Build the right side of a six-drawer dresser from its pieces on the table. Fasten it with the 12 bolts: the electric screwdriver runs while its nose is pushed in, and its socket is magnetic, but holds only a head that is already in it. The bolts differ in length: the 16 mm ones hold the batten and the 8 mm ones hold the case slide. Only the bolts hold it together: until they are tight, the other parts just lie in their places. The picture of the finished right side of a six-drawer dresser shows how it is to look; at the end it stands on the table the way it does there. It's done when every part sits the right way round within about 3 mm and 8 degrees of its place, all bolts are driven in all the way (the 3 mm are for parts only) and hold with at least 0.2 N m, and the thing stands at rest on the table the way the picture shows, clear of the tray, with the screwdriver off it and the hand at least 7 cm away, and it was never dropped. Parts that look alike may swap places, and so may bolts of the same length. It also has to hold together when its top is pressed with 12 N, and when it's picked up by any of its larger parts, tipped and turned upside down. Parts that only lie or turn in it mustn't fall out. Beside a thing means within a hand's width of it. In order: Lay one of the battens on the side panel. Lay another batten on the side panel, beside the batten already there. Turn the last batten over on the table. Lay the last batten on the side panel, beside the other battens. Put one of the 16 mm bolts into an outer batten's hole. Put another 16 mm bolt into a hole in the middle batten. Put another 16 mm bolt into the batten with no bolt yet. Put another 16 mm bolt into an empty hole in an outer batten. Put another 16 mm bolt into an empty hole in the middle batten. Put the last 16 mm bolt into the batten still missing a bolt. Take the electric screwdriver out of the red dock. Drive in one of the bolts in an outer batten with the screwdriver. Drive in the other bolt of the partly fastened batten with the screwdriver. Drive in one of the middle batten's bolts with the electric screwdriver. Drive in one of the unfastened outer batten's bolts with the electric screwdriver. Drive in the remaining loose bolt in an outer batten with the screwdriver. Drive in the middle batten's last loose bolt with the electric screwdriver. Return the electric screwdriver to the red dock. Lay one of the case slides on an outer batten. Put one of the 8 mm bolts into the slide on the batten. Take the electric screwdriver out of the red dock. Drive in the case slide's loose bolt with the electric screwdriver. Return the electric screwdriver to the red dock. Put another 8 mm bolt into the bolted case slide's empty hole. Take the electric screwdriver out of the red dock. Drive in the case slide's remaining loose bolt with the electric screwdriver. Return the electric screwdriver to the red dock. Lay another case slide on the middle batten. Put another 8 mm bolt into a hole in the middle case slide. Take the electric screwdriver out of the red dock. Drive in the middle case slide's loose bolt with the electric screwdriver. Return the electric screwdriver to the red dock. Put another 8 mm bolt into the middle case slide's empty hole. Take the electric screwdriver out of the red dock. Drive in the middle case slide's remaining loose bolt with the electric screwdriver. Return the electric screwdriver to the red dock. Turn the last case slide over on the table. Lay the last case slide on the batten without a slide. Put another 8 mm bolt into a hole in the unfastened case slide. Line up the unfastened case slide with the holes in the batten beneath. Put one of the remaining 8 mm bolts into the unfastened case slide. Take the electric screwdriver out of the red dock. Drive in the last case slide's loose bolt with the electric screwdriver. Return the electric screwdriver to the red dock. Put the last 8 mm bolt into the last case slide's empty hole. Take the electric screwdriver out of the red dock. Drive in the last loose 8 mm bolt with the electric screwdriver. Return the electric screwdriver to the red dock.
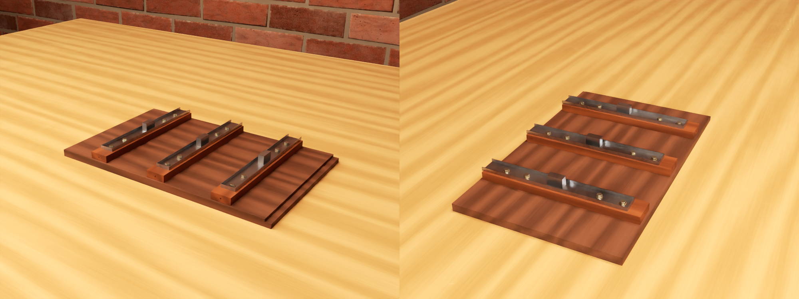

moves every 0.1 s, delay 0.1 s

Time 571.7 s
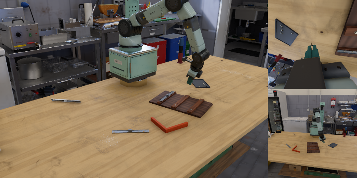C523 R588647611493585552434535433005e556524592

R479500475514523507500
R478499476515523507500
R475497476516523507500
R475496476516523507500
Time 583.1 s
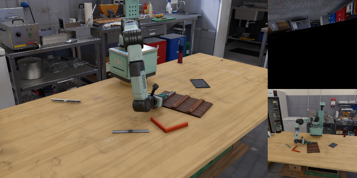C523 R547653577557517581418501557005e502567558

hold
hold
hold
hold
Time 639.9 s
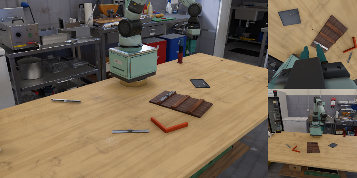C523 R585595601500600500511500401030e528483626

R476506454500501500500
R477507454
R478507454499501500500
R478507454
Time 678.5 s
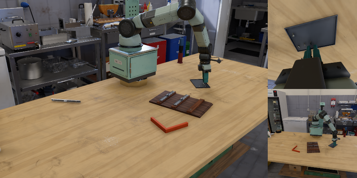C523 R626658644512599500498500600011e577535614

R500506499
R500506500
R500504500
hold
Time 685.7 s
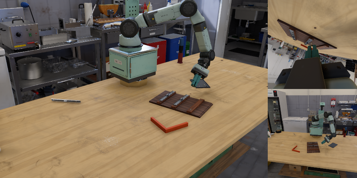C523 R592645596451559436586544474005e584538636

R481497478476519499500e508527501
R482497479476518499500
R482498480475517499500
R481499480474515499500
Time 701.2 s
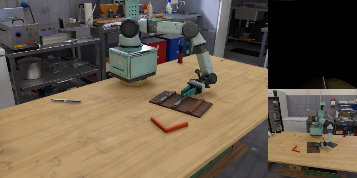C523 R576650580423517439562501422026e589569637

R499478501
R501466505499499498500
R503458510499498496536
R505455518498496493500
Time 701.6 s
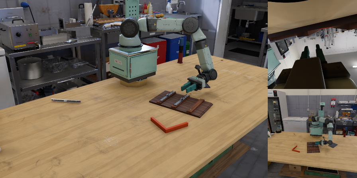C523 R576639581424518438563499423026e589554640

R507458525498495490500
R509463533498494486500
R509468538498494484500
R508472541498493483500
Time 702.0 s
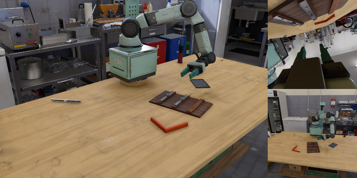C523 R579622593434529431568485428062e583531652

R508477541499493482500
R511481544501494481500
R513484545502494481500
R513486546503495481500
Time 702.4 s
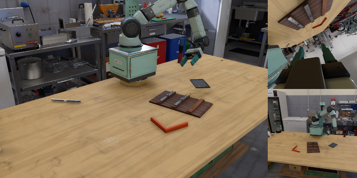C523 R584613612451545425568466435062e571513664

R513487549505496480500
R513488550506496480500
R513489548507496481500
R515490548509497483500
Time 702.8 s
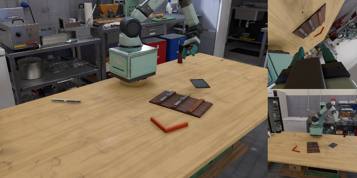C523 R589607633473562426560451437062e559501671

R517490551510498484500
R516493550511499486500
R515496550512499487500
R515498552512500488500
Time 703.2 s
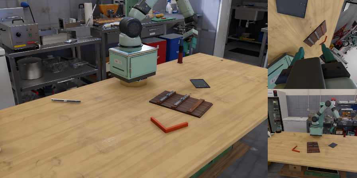C523 R596603655491577437550449430062e550496674

R513499552512500490500
R513500553512500491500
R513500555512501493500
R512500557512502494500
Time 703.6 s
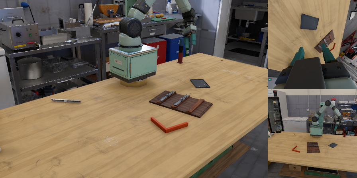C523 R602603678503587452543455422062e549495678

R510499556512501495500
R508500556511501497500
R507500557511502498500
R505500556511502499500
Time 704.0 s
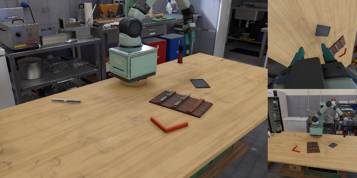C523 R606603703508594467538466414062e550499683

R505498555510501499500
R504498556510502500500
R502499557510502500500
R499500556509502501500
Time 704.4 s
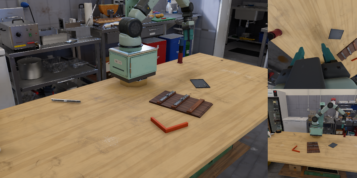C523 R608602727507598481535480409062e553505690

R496501555508502502500
R495501554508502503500
R496500553508501502500
R495500547507501502500
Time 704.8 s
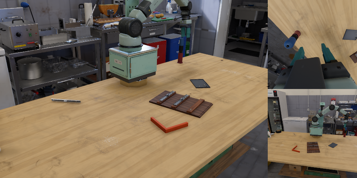C523 R606602752504600493533492406062e555515699

R495501538505501502500
R496504528504501502500
R496507517
R499506508
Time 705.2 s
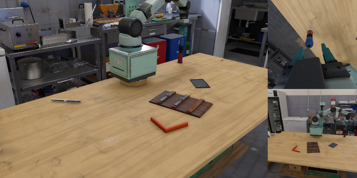C523 R604603766501600499532499405062e556522704

hold
R500500500
hold
hold
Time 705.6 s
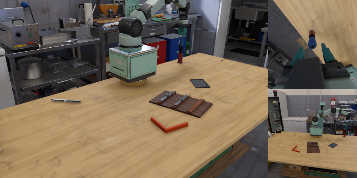C523 R604604768501600500532499405062e556523705

hold
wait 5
R500502500
R500510500
R501519500500501501500
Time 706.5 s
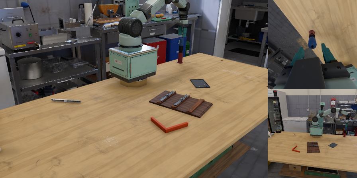C523 R604605768501600500532499405062e556523705

R501528499
R501534499500500500488
R501530500
R501525501
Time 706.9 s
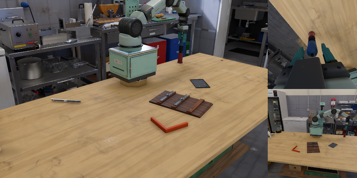C523 R604619768500600499531499405054e559529707

R501517501
R499511500
R499506500
hold
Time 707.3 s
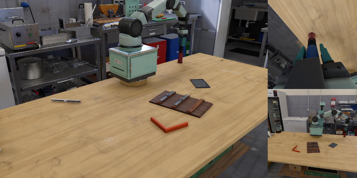C523 R604624768500600500531500405050e560532708

hold
R500499500500500500460
R500500500500500500460
R500500500500500500460
R500500500500500500464
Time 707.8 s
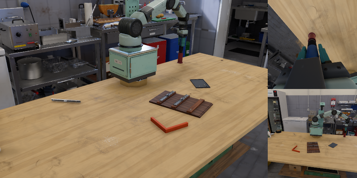C523 R604624768500600500531500405035e560532708

hold
hold
hold
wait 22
R500492499
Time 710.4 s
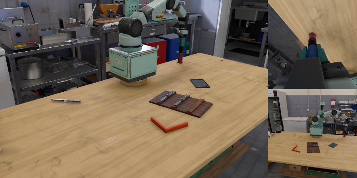C523 R604624768500600500531500405035e560532708

R500481499
R500465500
R499453501
R500449496500501500500
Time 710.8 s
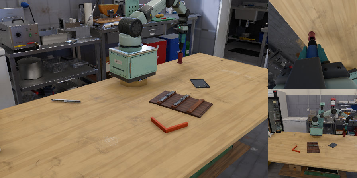C523 R604611768500600500531500405035e558526706

R502451489500502500500
R506460474500505500500
R509475459500508500500
R509484449500509500500
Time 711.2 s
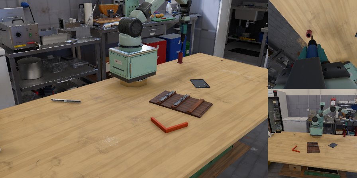C523 R606595757501600500524500403035e555513697

R505489448500510501500
R503492447500511501500
R502495448500511500500
R502496446499511500500
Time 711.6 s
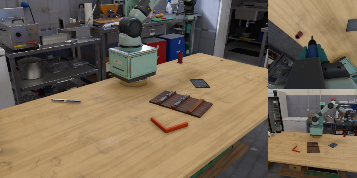C523 R608592737500600500511500401035e554503686

R501495445499511500500
R499496444500512500500
R495497449500512500500
R494498450499513500500
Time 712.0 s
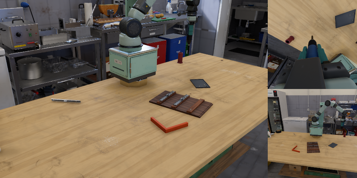C523 R607591711500600500491500400035e547492671

R493499448500513500500
R491500446500514500500
R490501448499514501500
R489500450499514501500
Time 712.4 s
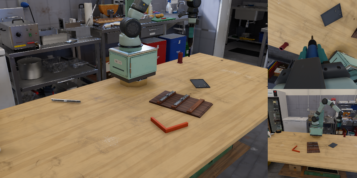C523 R604591687500600500470500404035e541487662

R489499452500514500500
R487498451500516500500
R486498451500517500500
R486497452500517500500
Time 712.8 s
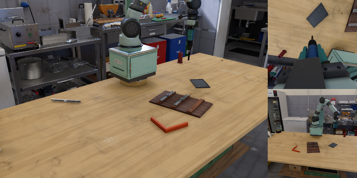C523 R598591666500600500449500414035e534483655

R487496452499517500500
R486496450499518500500
R485497448500519500500
R486499450500519500500
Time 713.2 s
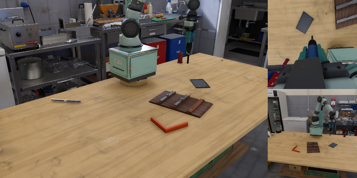C523 R592590644501600500428500431035e528480649

R487500449500519501500
R487501451500519501500
R487501452499519500500
R488503451499520500500
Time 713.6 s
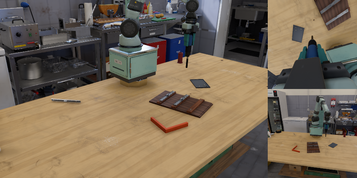C523 R586591622500600500411500455035e527480644

R490506451500519500500
R490509450500518500500e514506488
R490511452499518500500
R490514453499518500500
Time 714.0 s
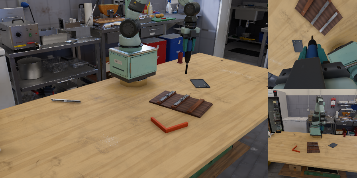C523 R582595601500600500402500482035e532482638

R490517454500517500500
R491521460500514500500
R494525465499511500500
R496525475499507500500
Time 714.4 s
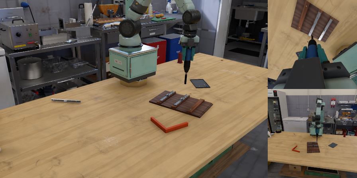C523 R578605583500600499400500504035e541488628

R497524485500504500500
R498520493500502500500
R500515498
R501508501
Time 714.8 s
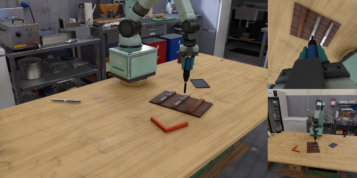C523 R577614579500600499400500508035e546493622

R500503501
hold
R500499500
hold
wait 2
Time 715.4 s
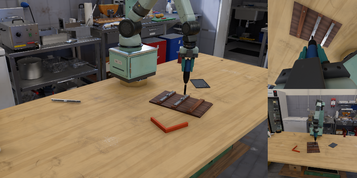C523 R577615579500600499400500508035e547494622

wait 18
R500501501
R500503502500501499500
R500502502
R499501502
R499501502
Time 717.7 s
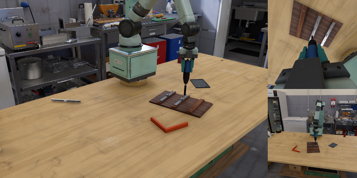C523 R577616580500600499400500509035e547494622

R500501501
hold
hold
R500499500
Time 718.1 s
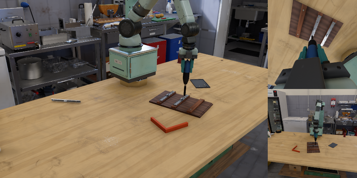C523 R577617580500600499400501509035e547494621

hold
R500500500
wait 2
R500499500
R500500500
hold
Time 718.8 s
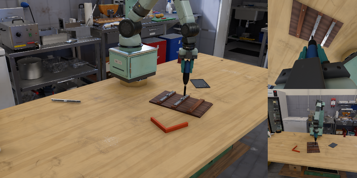C523 R577617580500600499400501509035e547494621

hold
hold
R500500500
hold
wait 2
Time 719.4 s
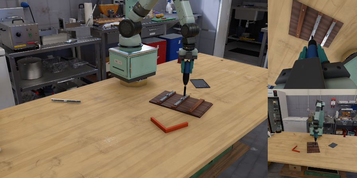C523 R577618580500600499400500509035e547495621

hold
R500500500
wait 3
R500500500
hold
hold
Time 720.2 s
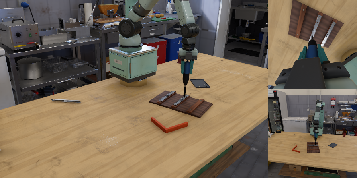C523 R577618580500600499400500509035e548495621

hold
R500500500
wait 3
R500500500
hold
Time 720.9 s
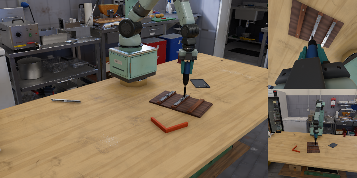C523 R577619580500600499400501509035e548495621

hold
hold
R500500500
hold
hold
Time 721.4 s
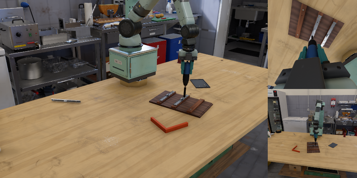C523 R577619580500600499400500509035e548495620

hold
R500499500
R500500500
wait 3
R500500500
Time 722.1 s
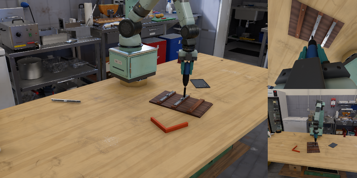C523 R577620580500600499400500509035e548496620

hold
hold
hold
hold
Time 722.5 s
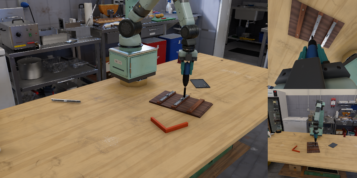C523 R577620580500600499400500509035e548496620

hold
hold
hold
hold
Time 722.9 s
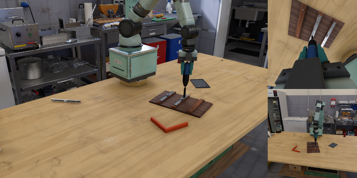C523 R577620580500600499400500509035e548496620

hold
R500500500
hold
hold
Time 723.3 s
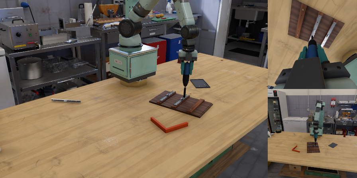C523 R577620580501600500400501509035e548496620

hold
R500500500
hold
hold
